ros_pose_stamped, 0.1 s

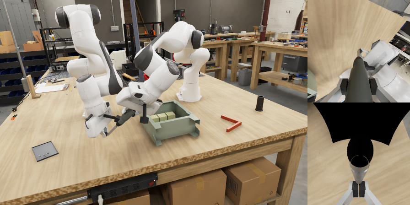R 528 -329 95, 10 17 -98, 87 -50 0, 2. L 597 -211 213, -36 -61 -71, 27 -80 54, 37. Camera 1413 -333 582, -89 26 -37, 30 95 -5
right_pose: {position: {x: 0.5278, y: -0.3285, z: 0.0954}, orientation: {x: -0.861, y: -0.498, z: -0.085, w: 0.051}}
right_gripper: {position: 0.0016}
left_pose: {position: {x: 0.5970, y: -0.2114, z: 0.2135}, orientation: {x: 0.922, y: 0.073, z: -0.217, w: 0.311}}
left_gripper: {position: 0.0367}

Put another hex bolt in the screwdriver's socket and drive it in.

right_pose: {position: {x: 0.5279, y: -0.3282, z: 0.0954}, orientation: {x: -0.861, y: -0.498, z: -0.085, w: 0.051}}
right_gripper: {position: 0.0002}
left_pose: {position: {x: 0.5971, y: -0.2095, z: 0.2118}, orientation: {x: 0.920, y: 0.073, z: -0.219, w: 0.315}}
left_gripper: {position: 0.0271}
